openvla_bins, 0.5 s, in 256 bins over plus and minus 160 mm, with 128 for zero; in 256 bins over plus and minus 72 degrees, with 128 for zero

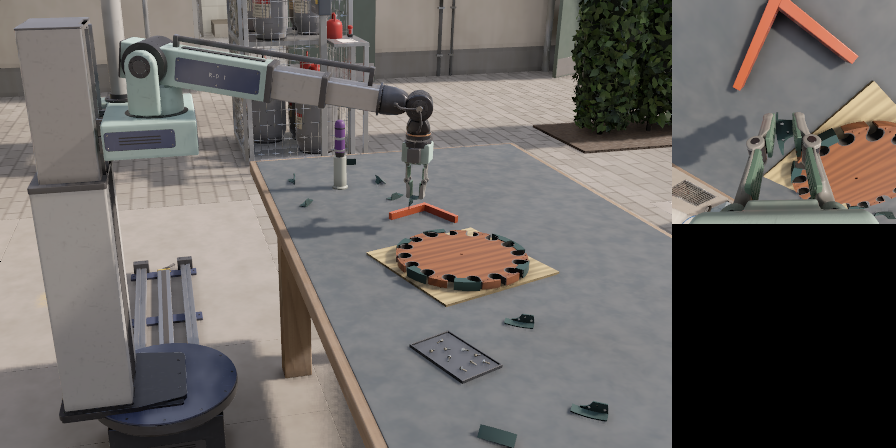R 208 -84 1939, 0 93 36, 94 12 -32, 20. Base. Camera 728, -1 -93 -37

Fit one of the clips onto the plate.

173 140 96 127 187 150 47 128 128 128
